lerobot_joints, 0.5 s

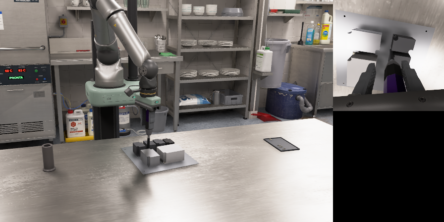R joints 20 42 36 113 -39 39 -69, 499 70 147, -2 -1 -100, -93 -36 3, 43. Torso joints 584. Base. Camera 1755 -285 595, -90 31 -29, 32 95 2
{"j1.pos": 19.7, "j2.pos": 41.9, "j3.pos": 36.0, "j4.pos": 113.4, "j5.pos": -39.3, "j6.pos": 39.4, "j7.pos": -69.2, "grip.pos": 39, "t1.pos": 584.3, "forward.pos": 0.0, "left.pos": 0.0, "turn_left.pos": 0.0}

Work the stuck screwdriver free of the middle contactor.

{"j1.pos": 19.4, "j2.pos": 42.1, "j3.pos": 35.9, "j4.pos": 113.1, "j5.pos": -39.3, "j6.pos": 39.3, "j7.pos": -69.0, "grip.pos": 39, "t1.pos": 584.2, "forward.pos": 0.0, "left.pos": 0.1, "turn_left.pos": 0.0}
